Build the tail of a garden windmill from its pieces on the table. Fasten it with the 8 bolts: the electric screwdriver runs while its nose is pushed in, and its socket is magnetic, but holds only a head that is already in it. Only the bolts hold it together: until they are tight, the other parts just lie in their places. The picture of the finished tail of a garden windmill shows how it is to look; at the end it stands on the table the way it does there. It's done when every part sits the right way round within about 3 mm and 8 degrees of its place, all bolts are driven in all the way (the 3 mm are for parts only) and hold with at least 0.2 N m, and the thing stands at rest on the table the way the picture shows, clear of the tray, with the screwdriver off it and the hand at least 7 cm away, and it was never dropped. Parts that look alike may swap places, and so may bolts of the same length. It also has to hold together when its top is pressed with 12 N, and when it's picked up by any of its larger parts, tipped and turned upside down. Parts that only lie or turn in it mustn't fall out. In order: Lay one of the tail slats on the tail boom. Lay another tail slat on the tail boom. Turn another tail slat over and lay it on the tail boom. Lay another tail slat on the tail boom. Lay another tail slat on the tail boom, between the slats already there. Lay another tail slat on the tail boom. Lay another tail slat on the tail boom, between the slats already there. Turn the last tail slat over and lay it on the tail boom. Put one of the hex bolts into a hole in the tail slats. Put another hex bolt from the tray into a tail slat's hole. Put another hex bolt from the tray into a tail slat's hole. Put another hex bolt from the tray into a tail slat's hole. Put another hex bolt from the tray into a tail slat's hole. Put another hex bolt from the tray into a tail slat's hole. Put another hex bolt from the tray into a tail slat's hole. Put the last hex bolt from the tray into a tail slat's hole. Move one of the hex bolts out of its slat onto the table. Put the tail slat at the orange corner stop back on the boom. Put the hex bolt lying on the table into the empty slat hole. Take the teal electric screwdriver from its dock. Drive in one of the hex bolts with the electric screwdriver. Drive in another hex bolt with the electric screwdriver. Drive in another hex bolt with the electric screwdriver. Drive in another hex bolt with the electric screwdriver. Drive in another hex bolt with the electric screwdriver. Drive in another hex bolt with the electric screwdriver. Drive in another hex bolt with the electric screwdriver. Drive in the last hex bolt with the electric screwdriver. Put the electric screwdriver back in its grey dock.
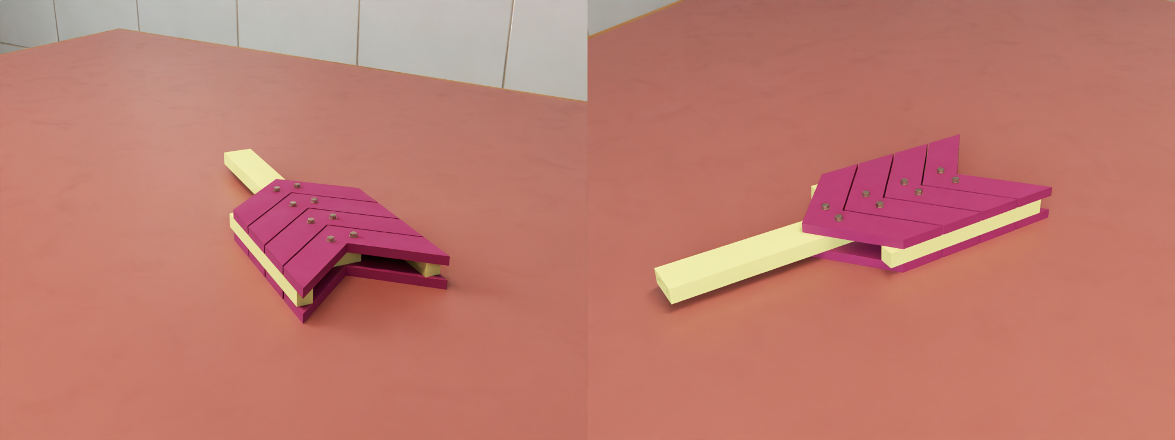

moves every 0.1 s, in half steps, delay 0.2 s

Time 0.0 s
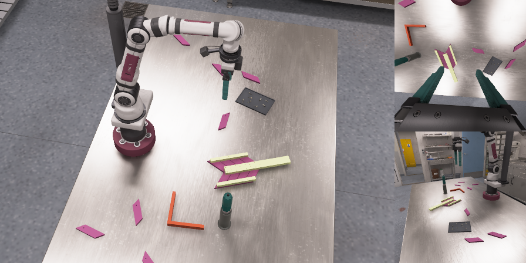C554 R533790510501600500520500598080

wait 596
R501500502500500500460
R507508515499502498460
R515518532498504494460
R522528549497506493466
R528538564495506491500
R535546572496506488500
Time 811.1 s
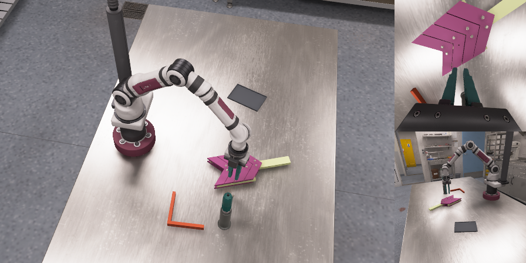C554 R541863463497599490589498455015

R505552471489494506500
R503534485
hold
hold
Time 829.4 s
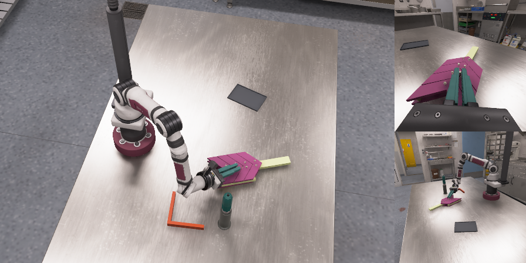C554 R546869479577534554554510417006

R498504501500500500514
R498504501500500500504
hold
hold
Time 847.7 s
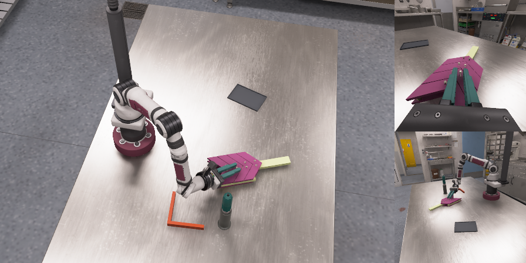C554 R546869479577534554554509417014

R499498498495500497500
R499498498492500496500
R499500498492500496500
R499500498495500497500
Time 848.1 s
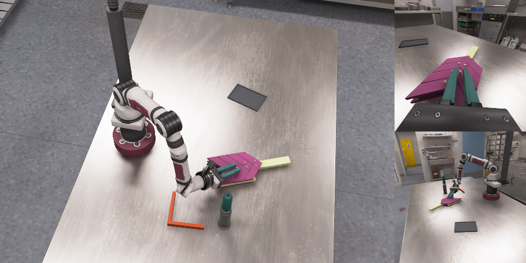C554 R546869479578534553554506416014

R499498498496500498500
hold
R500500500499500498500
hold
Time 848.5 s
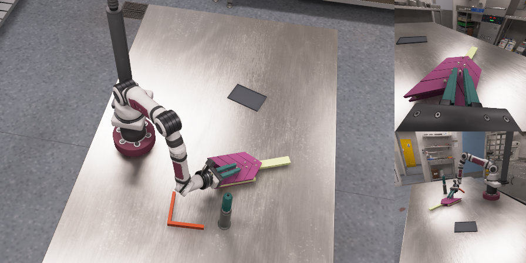C554 R545869479579535551554500416014

hold
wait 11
R500500500500500500486
hold
hold
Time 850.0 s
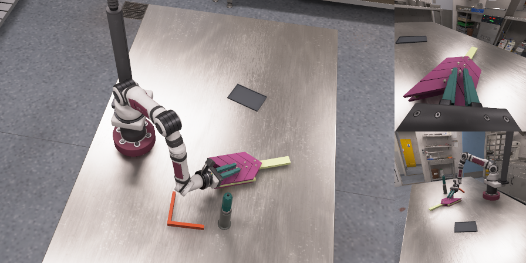C554 R545869479579534551554500416014

hold
hold
hold
hold
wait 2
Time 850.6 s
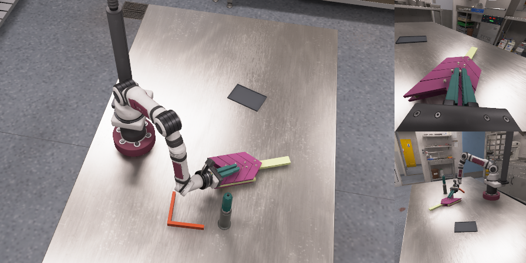C554 R545869479579534551554500416006

hold
hold
hold
hold
hold
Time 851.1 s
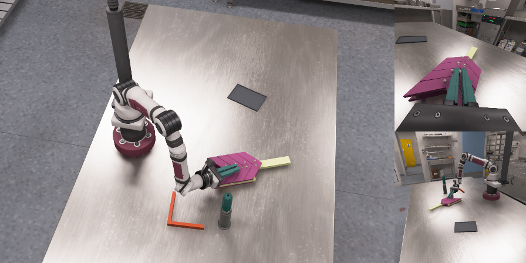C554 R545869479579534551554500416006

hold
hold
hold
hold
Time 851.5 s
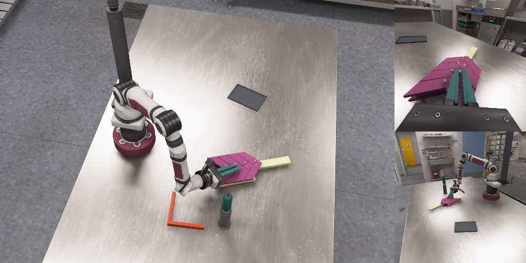C554 R545869479579534551554500416006

hold
hold
hold
hold
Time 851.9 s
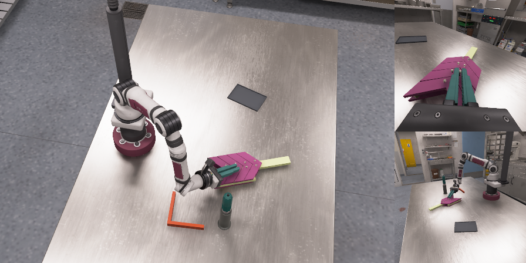C554 R545869479579534551554500416006

hold
hold
hold
hold
hold
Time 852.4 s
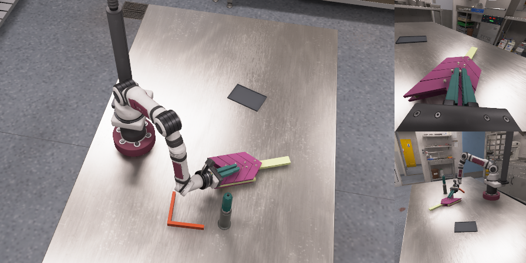C554 R545869479579534551554500416006

hold
hold
hold
hold
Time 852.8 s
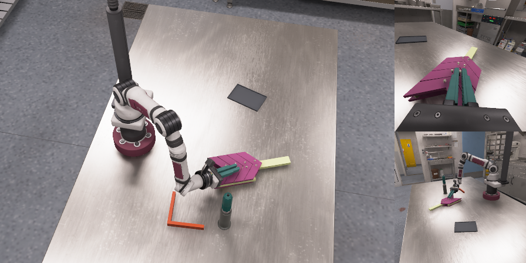C554 R545869479579534551554500416006

hold
hold
hold
hold
hold
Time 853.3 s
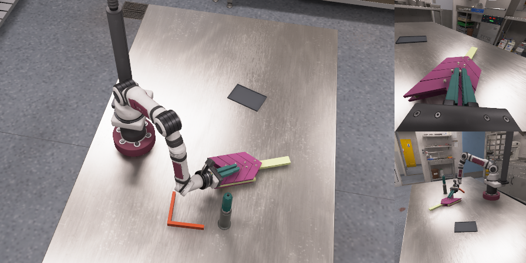C554 R545869479579534551554500416006

hold
hold
hold
hold
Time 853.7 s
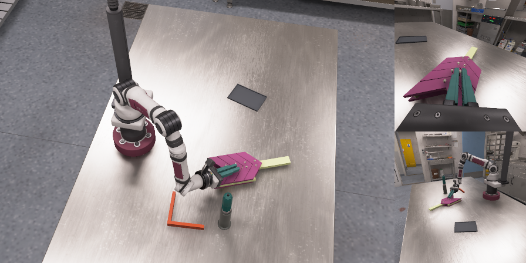C554 R545869479579534551554500416006

hold
hold
hold
hold
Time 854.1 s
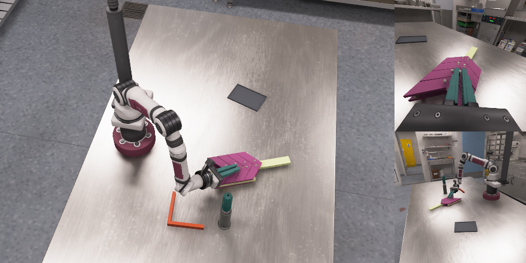C554 R545869479579534551554500416006

hold
R501498502
R502496503
R501494502
R500494500499500498500
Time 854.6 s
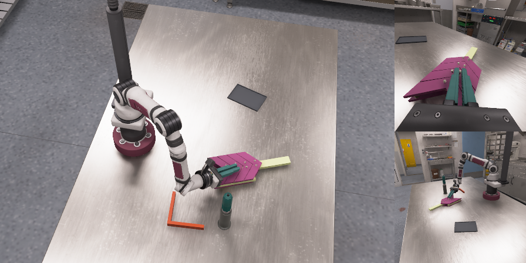C554 R545869479579535551554500416006

R501494502
R502496503499500498500
R501496502
R500498500500500497500
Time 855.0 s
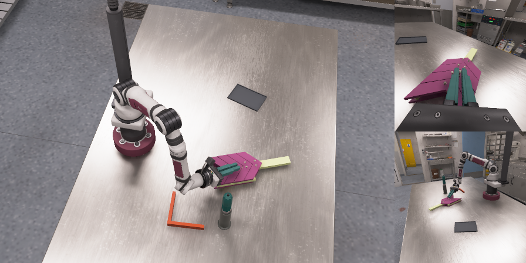C554 R546867479579534551554499416006

hold
R500500500
hold
hold
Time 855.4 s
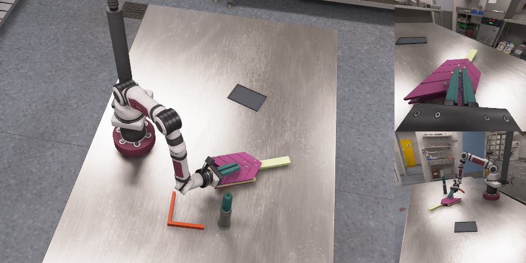C554 R546867479580533551554498416006

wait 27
R500502500
R500506500
R500506500
R498506501
hold
R500504500
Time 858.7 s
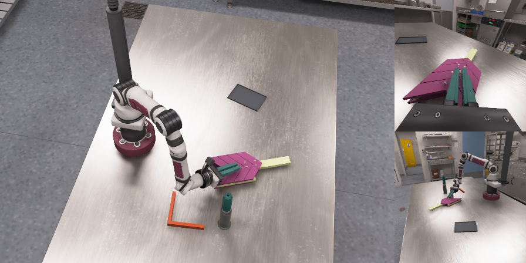C554 R546868479580533551554498416006

hold
R500502500
hold
R499500498
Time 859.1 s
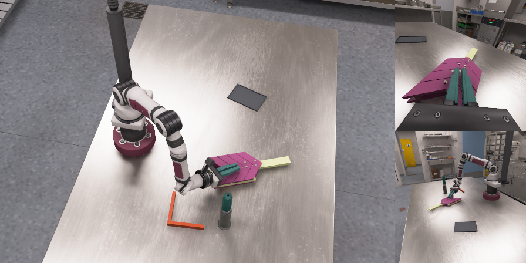C554 R546869480580533551554498416006

R500500500
hold
R500502500
R498502501
R498502501
R501502502
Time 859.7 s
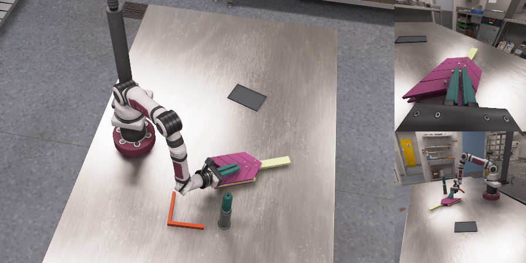C554 R546869480580533551554498416006

hold
R500502500
hold
hold
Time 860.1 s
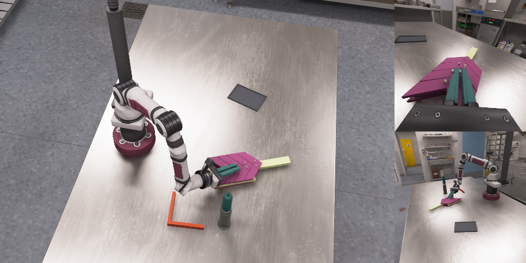C554 R546869480580533550554498416006

hold
hold
hold
hold
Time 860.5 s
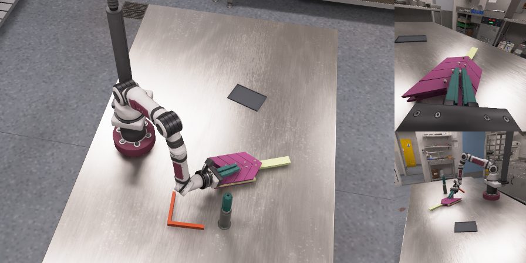C554 R546870480580533551554498416006

hold
hold
hold
hold
